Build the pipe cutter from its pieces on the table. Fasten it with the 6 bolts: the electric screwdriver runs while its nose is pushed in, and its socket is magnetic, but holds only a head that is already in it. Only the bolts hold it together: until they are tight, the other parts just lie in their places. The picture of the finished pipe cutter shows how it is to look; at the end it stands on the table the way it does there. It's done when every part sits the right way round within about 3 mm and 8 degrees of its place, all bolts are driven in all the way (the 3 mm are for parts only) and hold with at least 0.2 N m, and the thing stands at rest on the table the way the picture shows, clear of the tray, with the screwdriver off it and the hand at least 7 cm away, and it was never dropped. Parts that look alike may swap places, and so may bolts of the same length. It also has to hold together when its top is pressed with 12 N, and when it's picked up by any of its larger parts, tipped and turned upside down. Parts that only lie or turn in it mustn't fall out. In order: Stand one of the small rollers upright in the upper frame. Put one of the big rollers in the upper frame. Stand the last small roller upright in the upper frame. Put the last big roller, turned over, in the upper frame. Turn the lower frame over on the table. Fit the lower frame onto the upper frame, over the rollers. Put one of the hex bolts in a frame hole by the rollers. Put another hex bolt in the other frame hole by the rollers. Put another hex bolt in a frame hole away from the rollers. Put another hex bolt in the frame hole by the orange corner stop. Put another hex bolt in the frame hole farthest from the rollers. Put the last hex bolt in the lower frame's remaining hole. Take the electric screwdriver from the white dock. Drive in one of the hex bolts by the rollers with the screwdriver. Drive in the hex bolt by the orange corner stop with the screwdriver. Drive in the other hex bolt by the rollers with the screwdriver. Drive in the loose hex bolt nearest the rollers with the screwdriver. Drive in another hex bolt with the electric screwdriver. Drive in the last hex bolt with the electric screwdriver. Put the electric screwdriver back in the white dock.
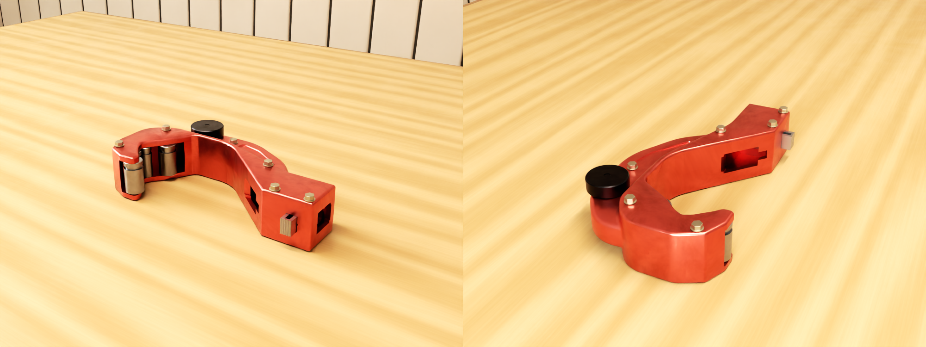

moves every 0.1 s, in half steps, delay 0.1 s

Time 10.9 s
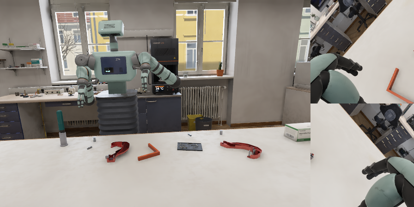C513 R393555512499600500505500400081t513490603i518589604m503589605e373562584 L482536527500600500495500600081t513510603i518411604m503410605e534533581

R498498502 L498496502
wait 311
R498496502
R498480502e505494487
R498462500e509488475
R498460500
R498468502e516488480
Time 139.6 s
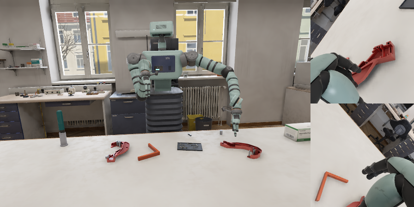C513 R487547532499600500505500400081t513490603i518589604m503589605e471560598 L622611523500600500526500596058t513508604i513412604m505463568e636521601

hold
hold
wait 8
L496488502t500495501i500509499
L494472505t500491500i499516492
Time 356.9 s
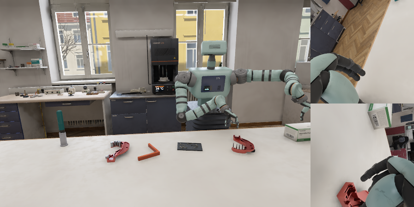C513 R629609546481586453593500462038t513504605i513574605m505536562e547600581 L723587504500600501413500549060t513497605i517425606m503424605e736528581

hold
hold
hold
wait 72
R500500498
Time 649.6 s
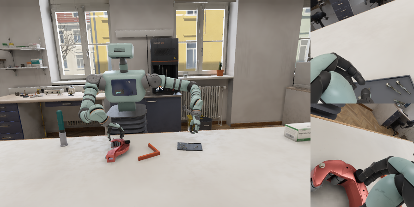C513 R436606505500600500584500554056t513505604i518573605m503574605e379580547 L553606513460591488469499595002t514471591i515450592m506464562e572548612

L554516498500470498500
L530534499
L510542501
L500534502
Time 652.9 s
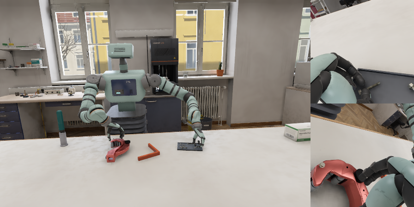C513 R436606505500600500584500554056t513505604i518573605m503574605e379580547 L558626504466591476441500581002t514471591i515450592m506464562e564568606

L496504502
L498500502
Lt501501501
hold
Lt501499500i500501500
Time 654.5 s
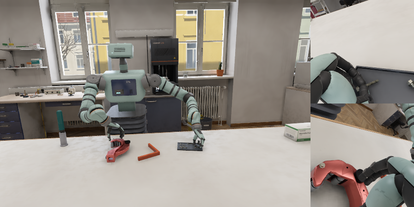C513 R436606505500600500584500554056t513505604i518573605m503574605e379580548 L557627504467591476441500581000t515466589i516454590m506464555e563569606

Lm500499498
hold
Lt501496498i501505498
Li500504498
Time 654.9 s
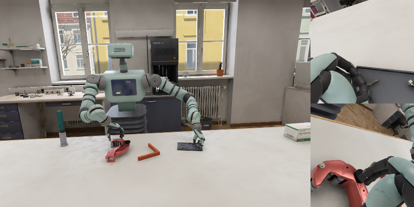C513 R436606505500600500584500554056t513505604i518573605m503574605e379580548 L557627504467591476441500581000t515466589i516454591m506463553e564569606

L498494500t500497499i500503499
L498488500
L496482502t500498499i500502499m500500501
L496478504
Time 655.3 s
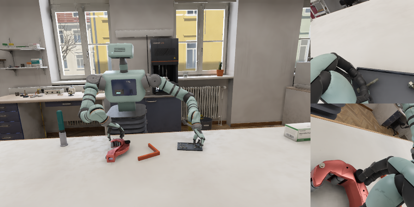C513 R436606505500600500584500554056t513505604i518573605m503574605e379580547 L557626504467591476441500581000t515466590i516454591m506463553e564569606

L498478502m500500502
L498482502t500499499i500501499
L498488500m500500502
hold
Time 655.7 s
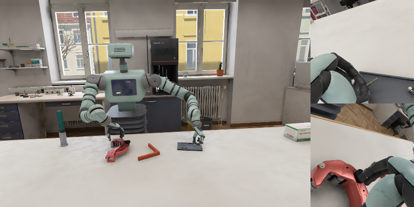C513 R436606505500600500584500554056t513505604i518573605m503574605e379580547 L557622505467591476441500581000t515466590i516454591m506463554e565567607

L498496502m500500502
hold
hold
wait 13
Lt501499500
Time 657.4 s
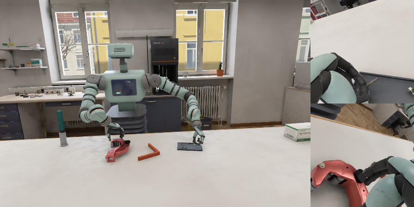C513 R436606505500600500584500554056t513505604i518573605m503574605e379580547 L557622504467591476441500581000t515466589i516454591m506463557e565567607

hold
hold
hold
Li500501500
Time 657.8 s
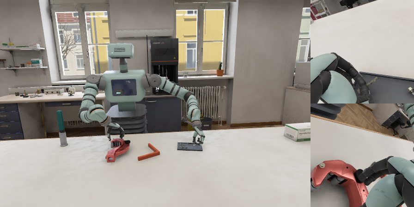C513 R436606505500600500584500554056t513505604i518573605m503574605e379580547 L557622504467591476441500581000t516466590i516454591m506463557e565567607

hold
hold
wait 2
Lt500498499
hold
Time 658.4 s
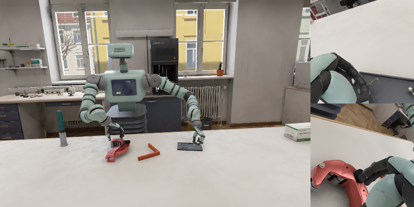C513 R436606505500600500584500554056t513505604i518573605m503574605e379580547 L557622504467591476441500581000t516466590i516454591m506463557e565567607

hold
hold
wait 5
Li500502499
hold
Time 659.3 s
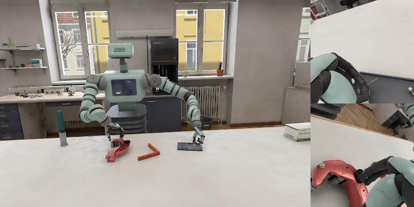C513 R436606505500600500584500554056t513505604i518573605m503574605e379580547 L557622504467591476441500581000t515466590i516454591m506463557e565567607

hold
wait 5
R512492501e503488492
R534486500e510474481
R554484498e521464475
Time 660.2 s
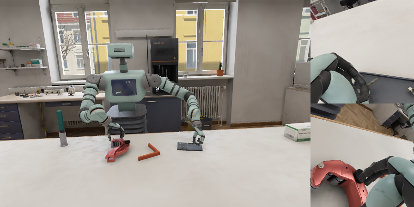C513 R438606505500600500584500554056t513505604i518573605m503574605e379579547 L557622504467591476441500581000t515466590i516454591m506463557e565567607

R564490495e531460474
R550498494498500498500
R522508498
R502510502
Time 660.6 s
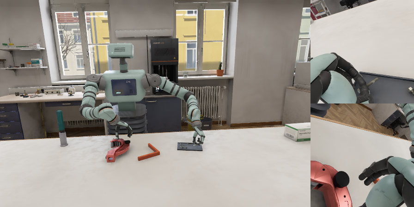C513 R450604504499600500584501555056t513505604i518573605m503574605e384572542 L557622504467591476441500581000t515466590i516454591m506463557e565567607

hold
hold
hold
hold
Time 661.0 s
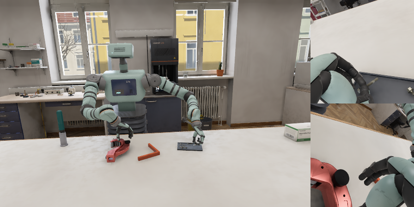C513 R450606504500600499584500554056t513505604i518573605m503574605e385573543 L557622504467591476441500581000t515466590i516454591m506463557e565567607

hold
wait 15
Lt499499499
hold
hold
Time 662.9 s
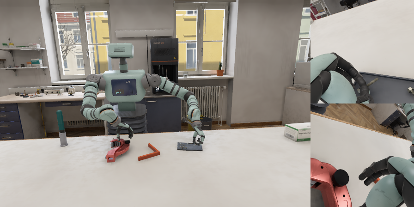C513 R450606504500600499584500554056t513505604i518573605m503574605e385573543 L557622504467591476441500581000t515466590i516454591m506463557e565567607

hold
hold
hold
hold
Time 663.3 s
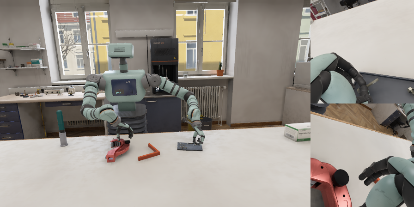C513 R450606504500600499584500554056t513505604i518573605m503574605e385573543 L557622504467591476441500581000t515466590i516454591m506463557e565567607

L498484502
L498466500
L498450502
L500438502
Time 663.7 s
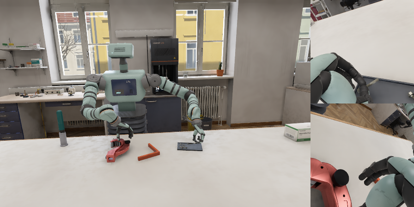C513 R450606504500600499584500554056t513505604i518573605m503574605e385573543 L557618504467591476441500581000t515466590i516454591m506463557e566565607

L502430502t501498499
L500428502
L498430502
L496432500
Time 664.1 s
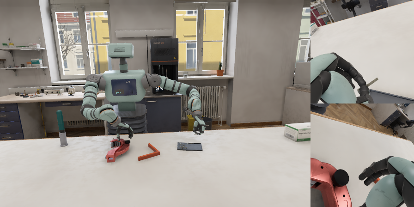C513 R450606504500600499584500554056t513505604i518573605m503574605e385573543 L558604504467591476441500581000t515466590i516454591m506463557e569556607

L494432499
L494432499
L494430501
L494430503
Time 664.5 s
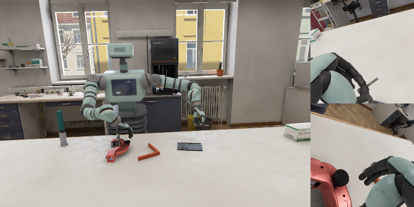C513 R450606504500600499584500554056t513505604i518573605m503574605e385573543 L557589504467591476441500581000t515466590i516454591m506463557e572547607

L494430503
L496430502
L498432502t500498500e502468496
L500436502
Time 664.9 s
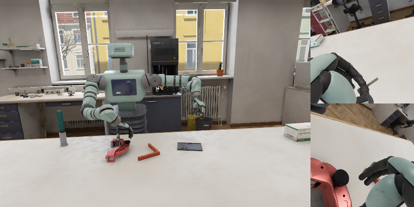C513 R450606504500600499584500554056t513505604i518573605m503574605e385573543 L556575504467591476441500581000t515466590i516455591m506463557e573536607

L500448504
L501462506
L499478506
L498488504
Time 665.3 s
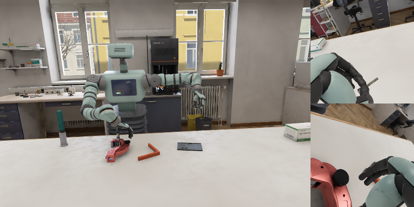C513 R450606504500600499584500554056t513505604i518573605m503574605e385573542 L557565504467591476441500581000t515466590i516454591m506463557e573530607

hold
hold
hold
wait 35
L498492502
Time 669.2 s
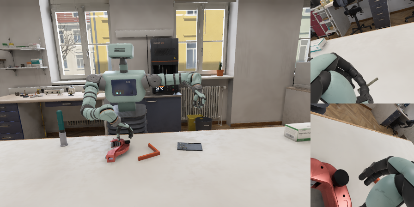C513 R450606504500600499584500554056t513505604i518573605m503574605e385573542 L557565504467591476441500581000t515466590i516454591m506463557e573529607

L498476504
L499458506
L497446508
L493446511498504498500
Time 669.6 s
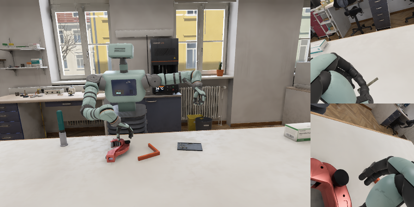C513 R450606504500600499584500554056t513505604i518573605m503574605e385573542 L557559504467591476441500581000t515466590i516454591m506463557e572526607

L493470513495512489500t501498499
L496496515490518479500
L498512516487522475500
L498520520489522475500
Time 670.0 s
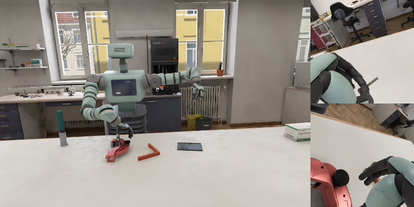C513 R450606504500600499584500554056t513505604i518573605m503574605e385573542 L556555506474593474450510586000t515466590i516454591m506463557e573526610

L498526520489522475500
L496528519489524475500
L494530521489524475500
L495530525487522475500
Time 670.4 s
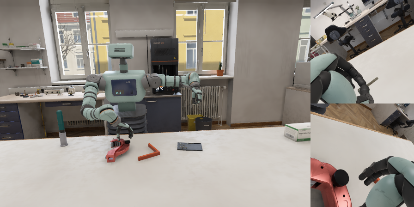C513 R450606504500600499584500554056t513505604i518573605m503574605e385573542 L557562510487594469470526592000t516466590i516454591m506463557e573538615

L497528525487520475500
L496528523489522475500
L495530523489522475500
L495530523489522475500
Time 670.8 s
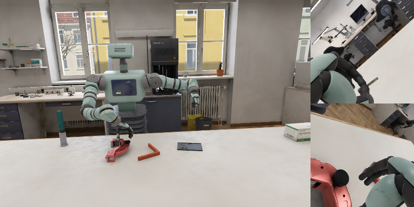C513 R450606504500600499584500554056t513505604i518573605m503574605e385573542 L557569515499592462491538592000t516466590i516454591m506463557e571549623

L495528525489522475500t500498499
L497528525489522477500
L496530523489522477500
L496532521489522475500
